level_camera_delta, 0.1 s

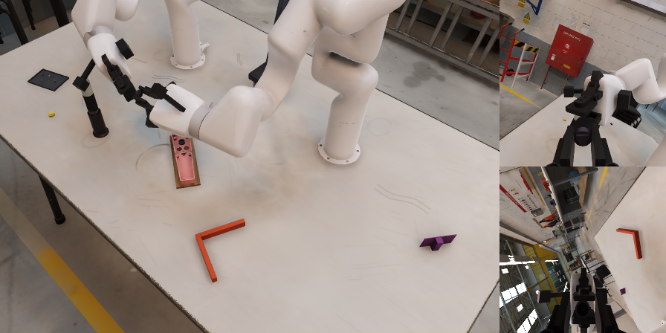R -292 700 853, 49 21 -84, 22 91 36, 28. L -236 703 818, -85 0 53, 48 -42 77, 18. Camera 1001, 1 76 65, 100 -1 0

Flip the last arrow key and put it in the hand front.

R504500497 L500500500500500500490
